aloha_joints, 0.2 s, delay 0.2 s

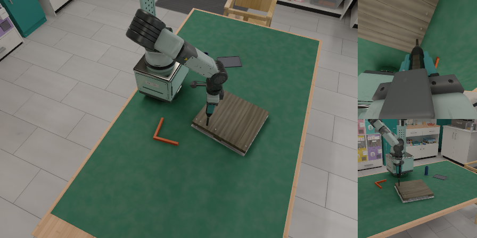R joints 76 45 67 132 -63 48 16, 320 -165 197, -1 0 -100, 34 -94 0, 34. Camera 463 -848 1108, -23 51 -83, 91 41 0
[1.322, 0.790, 1.168, 2.304, -1.095, 0.834, 0.282, 0.36]

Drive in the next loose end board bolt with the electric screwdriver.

[1.354, 0.764, 1.216, 2.297, -1.038, 0.855, 0.241, 0.26]
